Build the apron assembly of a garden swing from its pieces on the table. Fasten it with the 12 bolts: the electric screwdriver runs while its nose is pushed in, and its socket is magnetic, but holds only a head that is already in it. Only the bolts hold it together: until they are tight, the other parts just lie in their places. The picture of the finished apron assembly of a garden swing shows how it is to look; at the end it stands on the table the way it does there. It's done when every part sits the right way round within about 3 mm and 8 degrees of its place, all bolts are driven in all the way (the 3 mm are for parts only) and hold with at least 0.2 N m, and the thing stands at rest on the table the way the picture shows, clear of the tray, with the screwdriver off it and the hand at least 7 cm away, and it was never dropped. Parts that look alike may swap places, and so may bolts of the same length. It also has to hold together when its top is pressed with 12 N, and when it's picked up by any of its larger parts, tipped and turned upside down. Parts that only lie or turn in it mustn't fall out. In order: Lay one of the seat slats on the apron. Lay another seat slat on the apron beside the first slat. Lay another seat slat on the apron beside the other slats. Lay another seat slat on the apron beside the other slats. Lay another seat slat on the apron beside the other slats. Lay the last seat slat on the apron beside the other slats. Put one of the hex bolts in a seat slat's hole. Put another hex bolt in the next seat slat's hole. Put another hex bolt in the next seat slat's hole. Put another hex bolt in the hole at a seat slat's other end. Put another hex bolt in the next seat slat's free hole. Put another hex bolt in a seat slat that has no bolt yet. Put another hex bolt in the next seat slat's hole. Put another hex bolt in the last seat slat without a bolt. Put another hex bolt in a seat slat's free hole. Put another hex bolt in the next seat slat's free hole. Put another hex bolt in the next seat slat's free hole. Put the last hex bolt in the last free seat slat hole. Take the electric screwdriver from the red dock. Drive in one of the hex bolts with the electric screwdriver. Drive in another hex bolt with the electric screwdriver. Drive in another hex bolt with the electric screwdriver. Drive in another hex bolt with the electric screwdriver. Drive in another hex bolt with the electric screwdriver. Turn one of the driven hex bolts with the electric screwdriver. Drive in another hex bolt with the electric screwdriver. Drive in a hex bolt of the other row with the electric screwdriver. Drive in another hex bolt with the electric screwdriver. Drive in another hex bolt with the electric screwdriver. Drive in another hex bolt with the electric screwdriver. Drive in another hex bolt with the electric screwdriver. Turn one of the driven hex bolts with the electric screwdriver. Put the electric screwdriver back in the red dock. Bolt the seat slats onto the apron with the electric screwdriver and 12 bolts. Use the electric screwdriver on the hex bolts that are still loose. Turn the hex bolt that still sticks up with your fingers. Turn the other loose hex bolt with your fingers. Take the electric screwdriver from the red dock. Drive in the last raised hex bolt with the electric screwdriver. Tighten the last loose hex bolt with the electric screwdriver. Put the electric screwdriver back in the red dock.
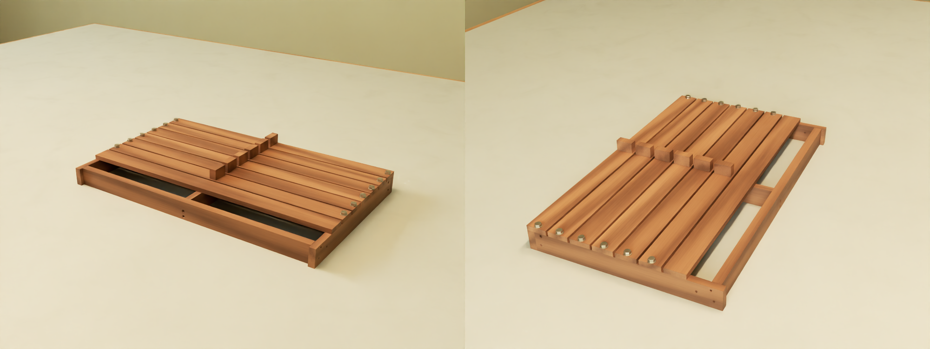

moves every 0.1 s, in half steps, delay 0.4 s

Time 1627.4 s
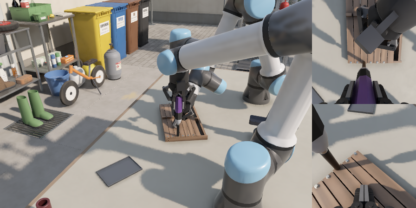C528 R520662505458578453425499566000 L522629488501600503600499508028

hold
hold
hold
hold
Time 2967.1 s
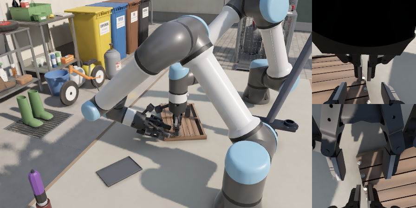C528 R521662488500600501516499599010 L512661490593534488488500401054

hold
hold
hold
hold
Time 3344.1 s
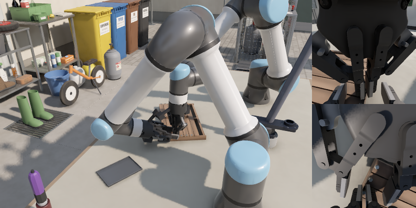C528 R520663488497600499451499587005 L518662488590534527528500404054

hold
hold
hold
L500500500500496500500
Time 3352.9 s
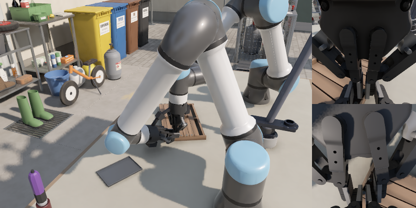C528 R520663488497600499451499587005 L518662487578534552556500417031

hold
hold
hold
hold
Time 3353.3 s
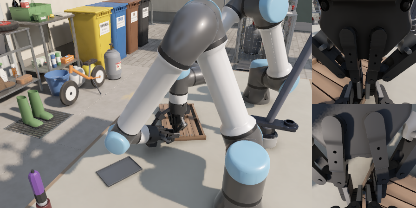C528 R520663488497600499451499587005 L518662487578534552556500417031

hold
hold
hold
hold
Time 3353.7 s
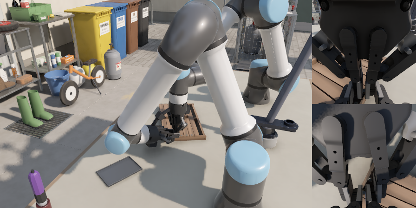C528 R520663488497600499451499587005 L518662487578534552556500417031

hold
hold
R514540508
hold
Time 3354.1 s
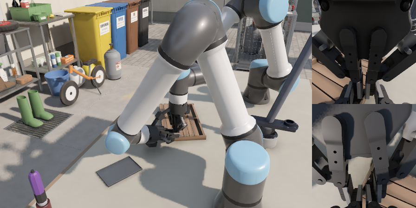C528 R520663488497600499451499587005 L518662487578534552556500417031

hold
hold
hold
hold
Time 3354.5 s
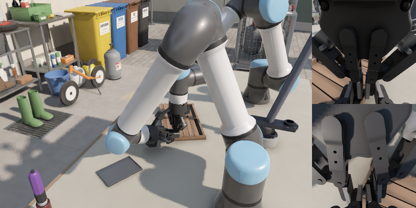C528 R520663488497600499451499587005 L518662487578534552556500417031

hold
hold
hold
hold
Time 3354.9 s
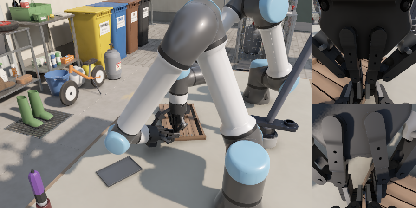C528 R520663488497600499451499587005 L518662487578534552556500417031

hold
hold
hold
hold
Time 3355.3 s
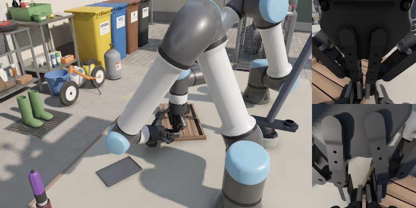C528 R520663488497600499451499587005 L518662487578534552556500417031

hold
hold
hold
hold
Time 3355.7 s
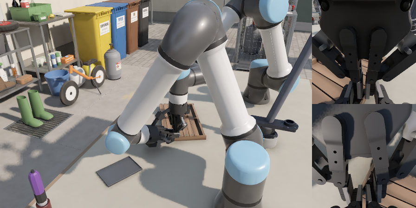C528 R520663488497600499451499587005 L518662487578534552556500417031

hold
hold
hold
hold
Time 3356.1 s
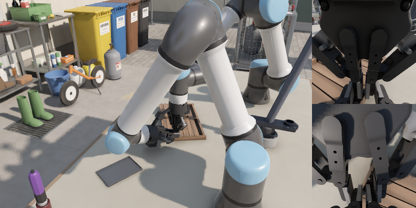C528 R520663488497600499451499587005 L518662487578534552556500417031

hold
hold
hold
hold
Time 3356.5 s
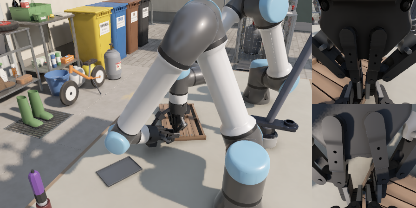C528 R520663488497600499451499587005 L518662487578534552556500417031

hold
hold
hold
hold
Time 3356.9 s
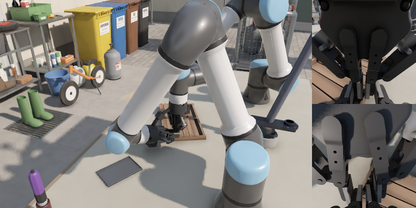C528 R520663488497600499451499587005 L518662487578534552556500417031

hold
hold
hold
hold
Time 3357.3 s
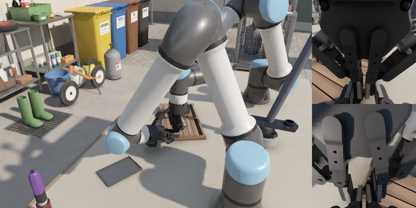C528 R520663488497600499451499587005 L518662487578534552556500417031

hold
hold
hold
hold
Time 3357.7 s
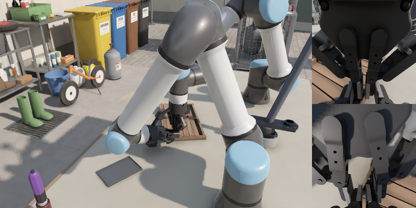C528 R520663488497600499451499587005 L518662487578534552556500417031

hold
hold
hold
hold
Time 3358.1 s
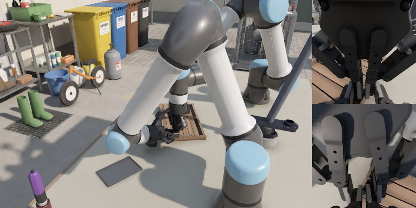C528 R520663488497600499451499587005 L518662487578534552556500417031

hold
hold
hold
hold
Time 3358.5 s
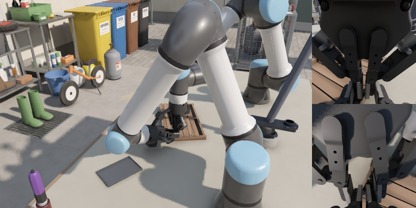C528 R520663488497600499451499587005 L518662487578534552556500417031

hold
hold
hold
hold
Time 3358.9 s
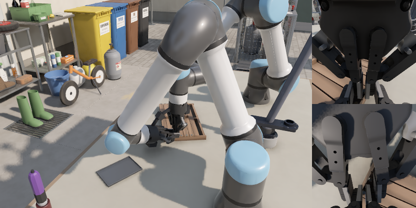C528 R520663488497600499451499587005 L518662487578534552556500417031

hold
hold
hold
hold
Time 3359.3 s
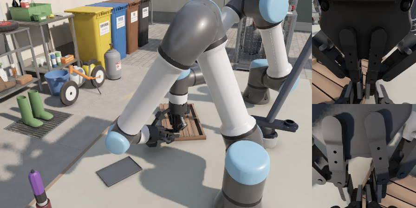C528 R520663488497600499451499587005 L518662487578534552556500417031

hold
hold
hold
hold
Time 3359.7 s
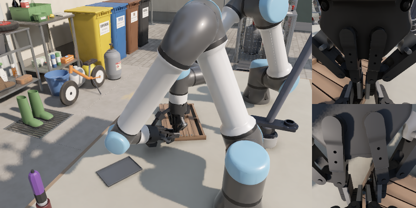C528 R520663488497600499451499587005 L518662487578534552556500417031

hold
hold
hold
hold
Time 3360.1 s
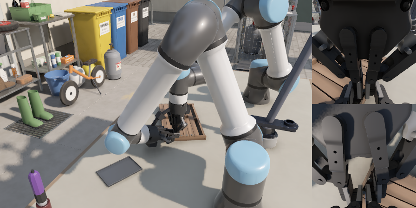C528 R520663488497600499451499587005 L518662487578534552556500417031

hold
hold
hold
hold
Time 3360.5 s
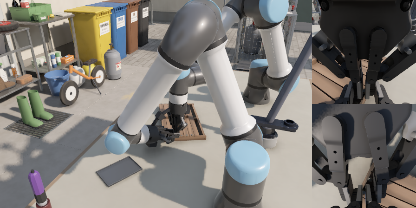C528 R520663488497600499451499587005 L518662487578534552556500417031

hold
hold
hold
hold
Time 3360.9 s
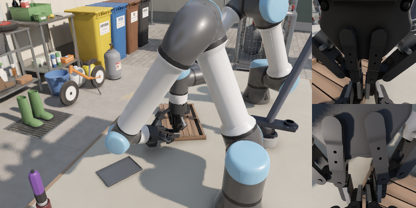C528 R520663488497600499451499587005 L518662487578534552556500417031

hold
hold
hold
hold
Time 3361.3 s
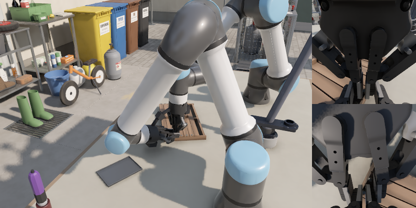C528 R520663488497600499451499587005 L518662487578534552556500417031

hold
hold
hold
hold
